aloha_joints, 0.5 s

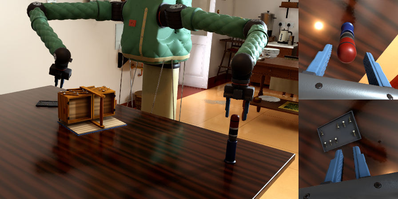R joints 90 28 -113 101 -90 95 -138, 687 -123 142, -23 -43 -87, -55 80 -25, 19. L joints 69 83 -79 70 91 -79 2, 651 925 202, 0 0 -100, -26 97 0, 59. Torso joints 753. Camera 1955 1449 631, -78 -57 -27, -60 80 5
[1.198, 1.446, -1.380, 1.229, 1.587, -1.374, 0.041, 0.54, 1.567, 0.494, -1.976, 1.768, -1.568, 1.665, -2.411, 0.17, 0.753]

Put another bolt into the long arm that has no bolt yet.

[1.198, 1.446, -1.380, 1.229, 1.587, -1.374, 0.040, 0.54, 1.469, 0.530, -2.038, 1.628, -1.433, 1.806, -2.758, 0.19, 0.753]
